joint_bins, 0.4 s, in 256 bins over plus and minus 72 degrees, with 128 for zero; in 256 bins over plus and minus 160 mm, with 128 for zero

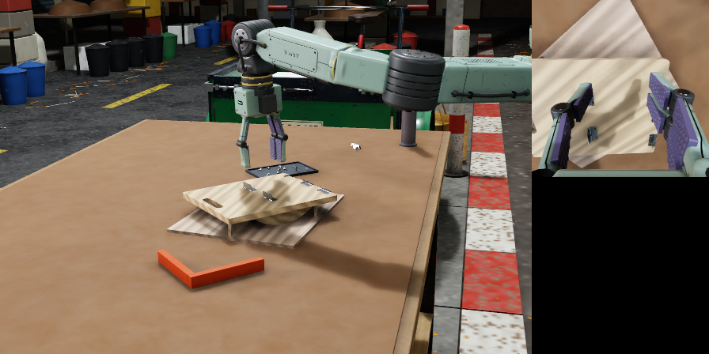R joints -49 94 82 79 85 99 12, 806 91 97, -3 -3 -100, -68 -73 5, 66. Torso joints 603. Base. Camera 386 1511 483, 27 -92 -28, -96 -27 -2

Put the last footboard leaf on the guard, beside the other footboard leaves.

135 129 128 143 126 126 106 140 128 128 128 128
